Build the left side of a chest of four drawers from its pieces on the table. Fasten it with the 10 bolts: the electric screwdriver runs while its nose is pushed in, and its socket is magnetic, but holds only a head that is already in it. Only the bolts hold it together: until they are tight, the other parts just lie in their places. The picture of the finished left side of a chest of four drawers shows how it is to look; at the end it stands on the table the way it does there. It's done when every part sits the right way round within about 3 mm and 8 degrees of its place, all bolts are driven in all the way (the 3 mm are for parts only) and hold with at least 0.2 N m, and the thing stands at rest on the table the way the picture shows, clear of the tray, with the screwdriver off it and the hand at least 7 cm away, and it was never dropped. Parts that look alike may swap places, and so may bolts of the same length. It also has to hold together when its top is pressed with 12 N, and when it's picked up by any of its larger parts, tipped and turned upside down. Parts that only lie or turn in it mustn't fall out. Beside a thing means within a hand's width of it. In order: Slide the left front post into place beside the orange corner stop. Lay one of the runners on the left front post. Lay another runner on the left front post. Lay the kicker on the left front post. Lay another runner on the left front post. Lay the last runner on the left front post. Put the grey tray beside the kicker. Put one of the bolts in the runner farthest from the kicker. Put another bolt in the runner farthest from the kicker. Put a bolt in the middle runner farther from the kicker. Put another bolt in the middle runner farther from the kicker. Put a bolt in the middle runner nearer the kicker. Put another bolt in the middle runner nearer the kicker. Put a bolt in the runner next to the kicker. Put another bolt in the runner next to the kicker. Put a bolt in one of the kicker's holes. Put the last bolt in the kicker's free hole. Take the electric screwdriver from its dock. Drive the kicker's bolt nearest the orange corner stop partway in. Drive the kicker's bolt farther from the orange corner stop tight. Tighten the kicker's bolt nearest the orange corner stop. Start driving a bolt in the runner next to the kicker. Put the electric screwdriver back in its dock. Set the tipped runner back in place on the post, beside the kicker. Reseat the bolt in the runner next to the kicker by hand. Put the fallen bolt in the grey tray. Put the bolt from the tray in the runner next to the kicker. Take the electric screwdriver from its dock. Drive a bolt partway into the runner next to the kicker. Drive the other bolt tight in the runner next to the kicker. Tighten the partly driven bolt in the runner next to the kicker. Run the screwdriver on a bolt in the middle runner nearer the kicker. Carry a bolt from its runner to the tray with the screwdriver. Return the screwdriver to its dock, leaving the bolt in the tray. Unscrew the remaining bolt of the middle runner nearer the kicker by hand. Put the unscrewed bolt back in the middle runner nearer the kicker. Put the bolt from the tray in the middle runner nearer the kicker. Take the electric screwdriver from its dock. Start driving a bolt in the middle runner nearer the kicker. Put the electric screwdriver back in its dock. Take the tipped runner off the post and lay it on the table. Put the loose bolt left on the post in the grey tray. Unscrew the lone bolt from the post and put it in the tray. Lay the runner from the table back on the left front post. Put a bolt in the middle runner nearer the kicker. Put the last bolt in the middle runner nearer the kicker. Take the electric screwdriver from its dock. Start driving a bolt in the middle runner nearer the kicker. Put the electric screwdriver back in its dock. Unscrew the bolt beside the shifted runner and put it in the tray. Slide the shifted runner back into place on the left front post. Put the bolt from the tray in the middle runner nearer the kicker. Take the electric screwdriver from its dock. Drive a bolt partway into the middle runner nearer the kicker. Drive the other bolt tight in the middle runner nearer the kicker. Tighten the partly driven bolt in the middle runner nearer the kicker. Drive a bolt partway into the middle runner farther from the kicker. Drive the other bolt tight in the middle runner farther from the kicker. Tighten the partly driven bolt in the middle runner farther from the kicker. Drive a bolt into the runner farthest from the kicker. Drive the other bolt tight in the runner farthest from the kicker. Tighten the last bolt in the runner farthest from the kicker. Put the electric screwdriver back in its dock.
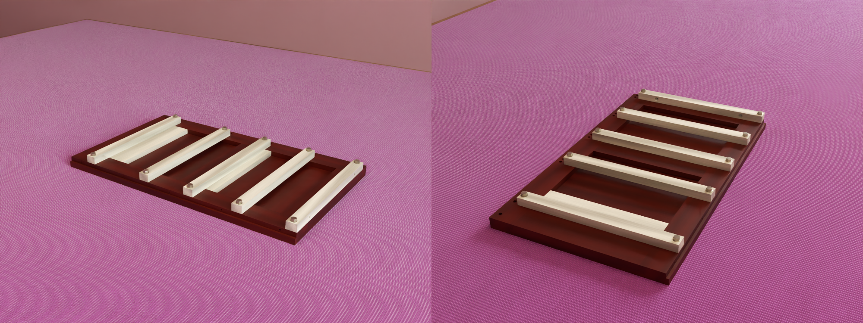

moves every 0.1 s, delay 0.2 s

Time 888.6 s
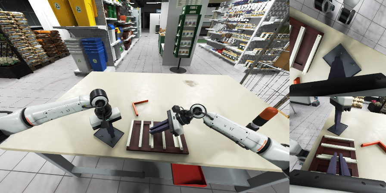C537 R507624326425566505507501600009e605578266 L454627323500600500415500448000e388560286 E504538

L498503502
L498502501
L499500501
L499497501
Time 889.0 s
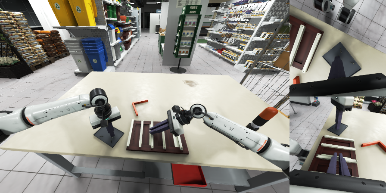C537 R507624326425566505507501600009e605578266 L453627324500600500414500448000e388559286 E504538

L498494503
L496493506
L493493511
L491493515
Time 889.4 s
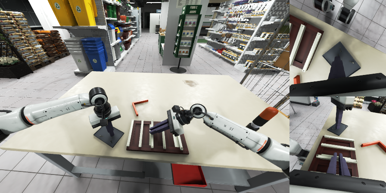C538 R507624326425566505507501600009e605578266 L453626325500600501414500448000e388559286 E504538

L494495511
hold
hold
hold
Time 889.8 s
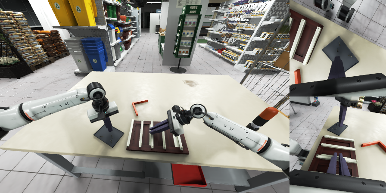C538 R507624326425566505507501600009e605578266 L450623330500600500415500448000e388557286 E504538

hold
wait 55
R501500500 L500497500
R501493500 L500489500
R497486500 L500482500500497500514
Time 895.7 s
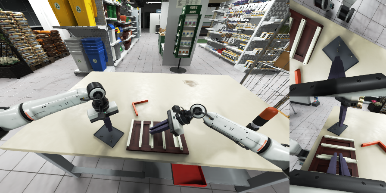C538 R507624326425566505507501600009e605578266 L450623330499600500415500448000e388557286 E504538

R488483500 L501482499499493499511
R478487501 L501487498497489499500
R468496502 L500494497496485499500
R467505503 L501499497496482499500
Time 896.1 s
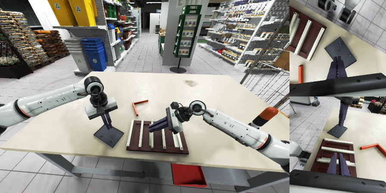C538 R503619326425566505507501600009e605576267 L450616330500600500418500442013e388555287 E504538

R477509502 L501501497496481499500
R489510501 L501500496496482499500
R497511500 L501500496496482499500e499498500
R499510500 L500500497496482500500
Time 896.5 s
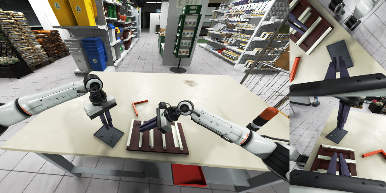C538 R492621327425566504507501600009e597578273 L451615329503600494437497423011e388555287 E504538

R500506500 L501500497496482500500
R500503500 L502500497496482499500
R500503500 L501501497495482499500
L500501497495482500500
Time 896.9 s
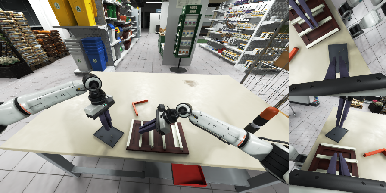C538 R491624327425566505507501600009e596579273 L451615328506599489460492409011e388554287 E504538

L501501497495482501500
L501500497495482501500
L501500497495482501500
L501500498495482501500
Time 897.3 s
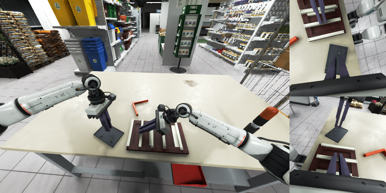C538 R491624328425566505507501600009e596579273 L451615327509598483487484402011e388555287 E504538

L501500498495483501500
L501501497495483501500
L501501497494482501500
L501500497494482502500
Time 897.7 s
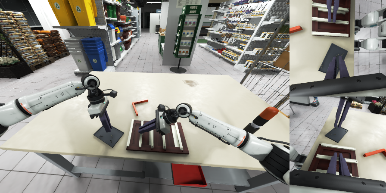C538 R491624328425566505507501600009e596579273 L451615326512597478513477404011e388556287 E504538

L501500497494483502500
L501501498494483502500
L500501498494483502500
L501501497493483503500
